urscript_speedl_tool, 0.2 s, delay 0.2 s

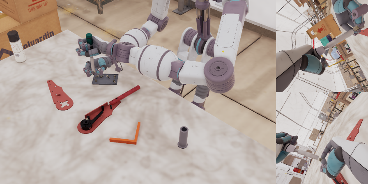R -255 1023 1304, 3 -10 -99, -99 12 -4, 0, tips 20 49 133, 28 66 136, 9 54 87. L -324 846 1273, -96 -1 -28, 28 9 -96, 0, tips 47 -77 128, 30 -51 80, 8 -50 80. Base. Camera 1970, -2 66 75, 100 3 0

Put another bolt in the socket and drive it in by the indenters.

speedl(in_tool([0.000, 0.000, 0.000, 0.00, 0.00, 0.00]), a=5) # right
rq_move(255) # right
set_thumb([0.004, -0.020, 0.009]) # right
set_index([-0.003, 0.021, 0.011]) # right
set_middle([0.000, 0.000, 0.000]) # right
speedl(in_tool([0.000, 0.000, 0.000, 0.00, 0.00, 0.00]), a=5) # left
rq_move(255) # left
set_thumb([0.000, 0.000, 0.000]) # left
set_index([0.000, 0.000, 0.000]) # left
set_middle([0.000, 0.000, 0.000]) # left
set_base([0.000, 0.000, 0.00])
